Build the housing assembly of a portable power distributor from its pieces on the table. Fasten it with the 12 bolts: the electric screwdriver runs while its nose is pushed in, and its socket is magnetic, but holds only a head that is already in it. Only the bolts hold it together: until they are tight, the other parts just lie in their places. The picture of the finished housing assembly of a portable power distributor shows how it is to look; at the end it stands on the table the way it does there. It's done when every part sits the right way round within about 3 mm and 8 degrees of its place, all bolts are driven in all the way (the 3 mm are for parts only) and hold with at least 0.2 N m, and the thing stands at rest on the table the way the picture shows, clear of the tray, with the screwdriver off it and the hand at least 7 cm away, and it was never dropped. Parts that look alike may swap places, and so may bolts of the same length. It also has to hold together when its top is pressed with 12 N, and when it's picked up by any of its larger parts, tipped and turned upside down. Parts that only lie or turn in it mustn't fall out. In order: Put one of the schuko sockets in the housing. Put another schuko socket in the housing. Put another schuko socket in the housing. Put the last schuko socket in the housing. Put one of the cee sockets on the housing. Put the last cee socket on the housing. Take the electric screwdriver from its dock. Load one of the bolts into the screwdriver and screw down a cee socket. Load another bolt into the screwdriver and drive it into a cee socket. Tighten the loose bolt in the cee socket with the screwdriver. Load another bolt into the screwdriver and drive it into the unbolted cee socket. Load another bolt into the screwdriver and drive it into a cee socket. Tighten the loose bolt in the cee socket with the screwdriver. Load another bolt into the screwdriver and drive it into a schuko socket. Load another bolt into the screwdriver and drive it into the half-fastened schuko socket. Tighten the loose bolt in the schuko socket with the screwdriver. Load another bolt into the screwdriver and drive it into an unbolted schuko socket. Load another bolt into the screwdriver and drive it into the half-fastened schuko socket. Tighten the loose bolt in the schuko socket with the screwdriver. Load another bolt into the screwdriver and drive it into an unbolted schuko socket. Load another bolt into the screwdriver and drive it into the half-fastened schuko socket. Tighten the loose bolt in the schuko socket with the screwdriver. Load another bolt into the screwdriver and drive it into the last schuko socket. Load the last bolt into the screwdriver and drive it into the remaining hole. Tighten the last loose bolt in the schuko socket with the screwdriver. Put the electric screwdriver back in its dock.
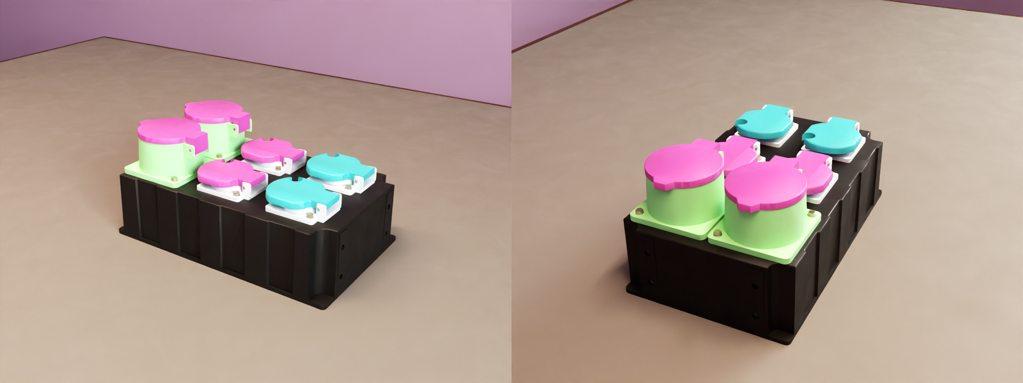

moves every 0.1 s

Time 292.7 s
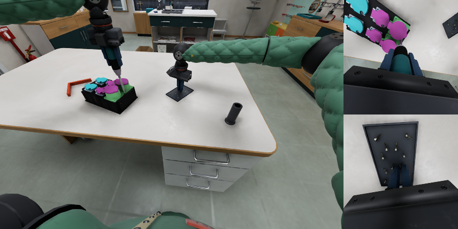C546 R508614410500600500416500555008e615537344 L436561380500600500599500488036e330515312

L500497498
hold
hold
hold
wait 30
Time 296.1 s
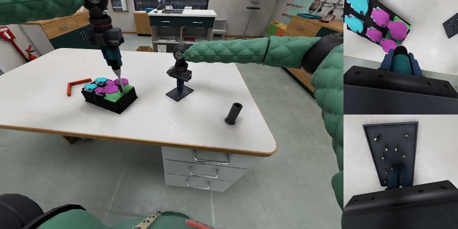C546 R508614410500600500416500555008e615537344 L436561380500600500599500488036e330515312

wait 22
L501498499
hold
L502499499
L501499499
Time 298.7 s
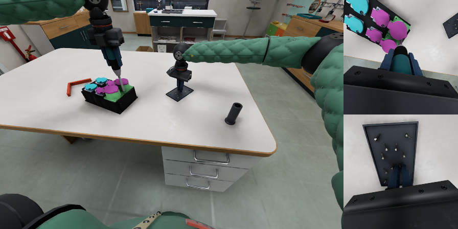C546 R508614410500600500416500555008e615537344 L436561380500600500599500488036e330516312

L501499499
L501499499
hold
hold
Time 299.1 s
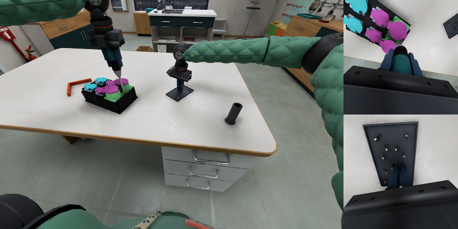C546 R508614410500600500416500555008e615537344 L436562380500600500599500488036e330516312

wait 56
L501498498
L501499498
L501501499
L501503499
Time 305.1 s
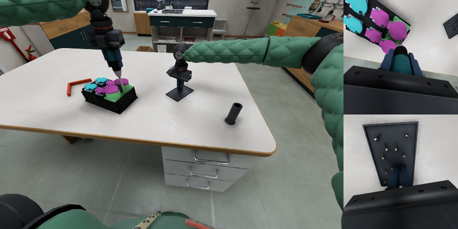C545 R508614410500600500416500555008e615537345 L436563380500600500599500488036e329516312

L500505499
hold
hold
hold
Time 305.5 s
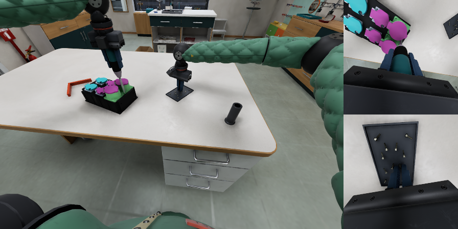C545 R508614410500600500416500555008e615537345 L436563380500600500599500488036e329517312

hold
L500501498
hold
L501501498
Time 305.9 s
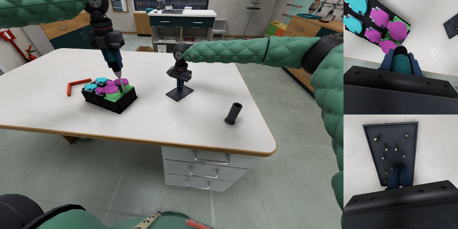C545 R508614410500600500416500555008e615537345 L436563380501600501599499488036e329517312

hold
L502501499
hold
L501501499
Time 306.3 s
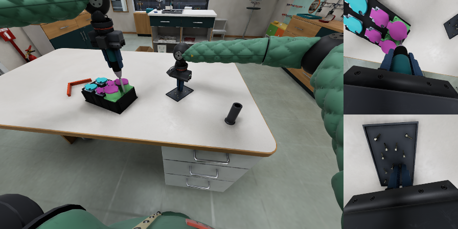C545 R508614410500600500416500555008e615537345 L436563380500600500599500488036e330516313

L500501499
L500499499
L500498498
hold
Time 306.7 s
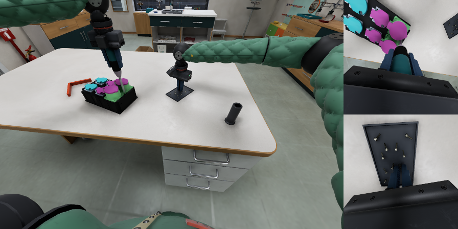C545 R508614410500600500416500555008e615537345 L436563380500600500599500488036e329516312

hold
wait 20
L501498499
L501496499
L501493499
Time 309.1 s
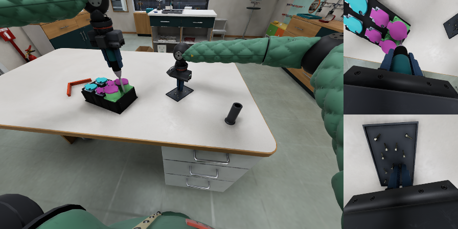C546 R508614410500600500416500555008e615537344 L436563380500600500599500488036e329516312

L501492499
L501492499
L501495499
hold
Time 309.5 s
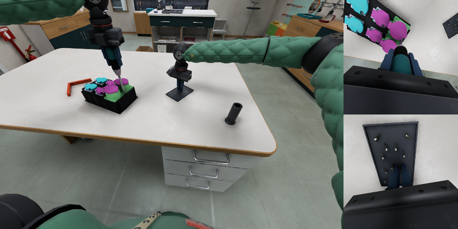C546 R508614410500600500416500555008e615537344 L436561380500600500599500488036e330516312

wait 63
R501500499500500500497
hold
hold
R501500499500500500497
R500494500501502502500 L501490499
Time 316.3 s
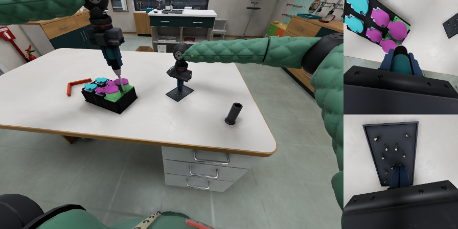C546 R508614410500600500416500555001e615537344 L436561380500600500599500488036e330516312

R500485499501503504500 L501478499e505491503
R498476499502507508500 L502466499
R496472499502512513500 L504457500
R495472499502516518504 L510459505e516483511
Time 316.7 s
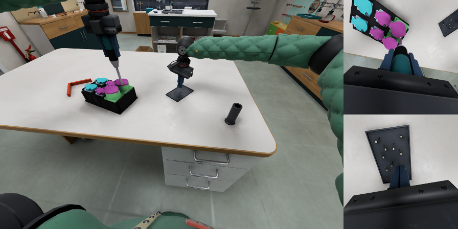C546 R507607410489599503423490563002e620537342 L436550380500600500599500488036e331511312

R494472500502518521500 L520465513
R493472500501519523500 L530475519
R493471500500519524500e525517486 L537482525
R493472500499518524500 L541487526
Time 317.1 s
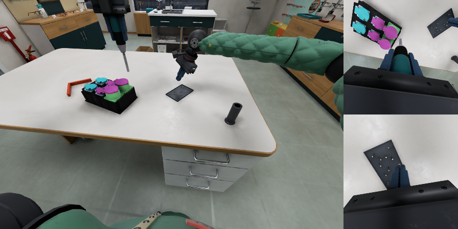C546 R504595410460591511450468581002e632542335 L447539388500600500599500488036e342503321

R492470500497517525500 L543487527e543483533
R492471499495516526500 L544488527
R494472500495515526500 L543488527
R491474499493514526500e514527490 L542489527e546491530
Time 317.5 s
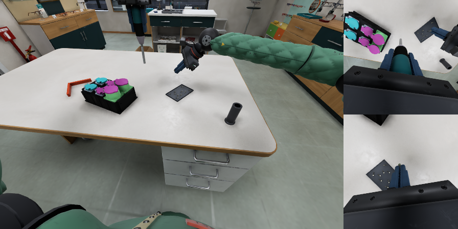C546 R501584411437575518480462590002e641550329 L463535399500600499599500488036e359496333

R486478498492513526500 L538489524
R481482497491512527500 L531492520
R478487496491510527500 L522497514
R476488496490509527500 L513500508
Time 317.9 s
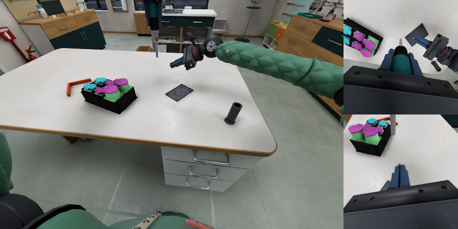C546 R493575410415546525514474596002e644561326 L478532409500600500599500488036e373493341

R476489498489507526500 L506501503
R477491499490506524500 L502501500
R478494502492504519500
R482497502495502513500 L500498499
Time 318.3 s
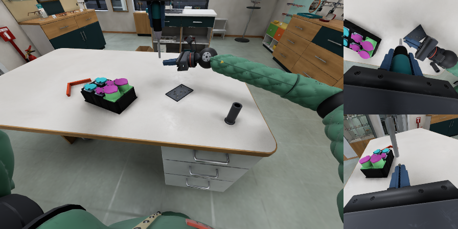C546 R484572410406519528528496596002e641575326 L480533410500600500599500488036e374493342

R487499501498501507500 Le506500504
R493499500
R497498499500500500500
hold
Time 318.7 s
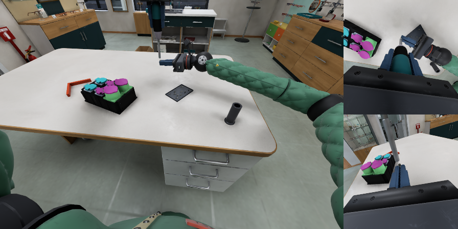C546 R480572411405514529529499596002e638579328 L480534411500600500599500488036e375492342

hold
R500498499
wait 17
L501498499
L501500500
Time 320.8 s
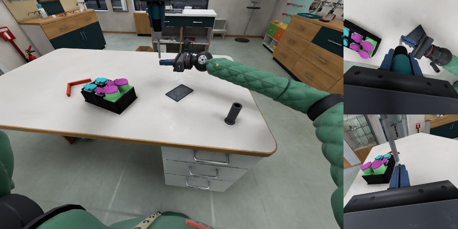C546 R480572411405514528529500596002e638579328 L480534411500600500599500488036e375492342

L501502500
L501502499
L501501499
L501500499
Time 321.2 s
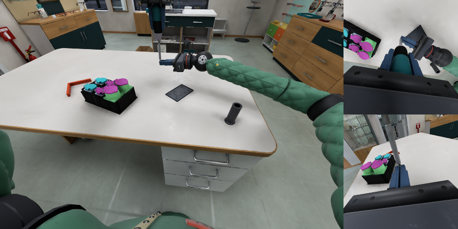C546 R480572411405514528529500596002e638579328 L481535411500600500599500488036e375493342

L500500499
L500502498
L500503498
L500503499
